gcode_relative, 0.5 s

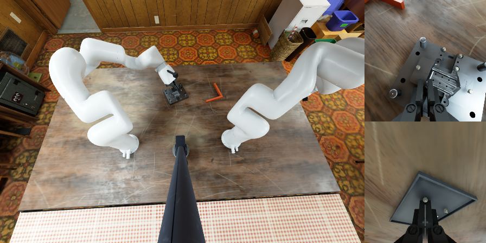R 330 -742 31, 11 32 -94, -94 34 0, 2. L 456 19 50, -47 -51 -72, -73 68 0, 6. Camera -104 -3 782, 36 -2 -93, -5 -100 0

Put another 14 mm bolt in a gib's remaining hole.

T1 G91 G1 X-0.2 Y0.5 Z3.5 A0.0 B0.0 C0.0 S0.0
T2 G91 G1 X0.0 Y0.0 Z0.0 A0.0 B0.0 C0.0 S20.8
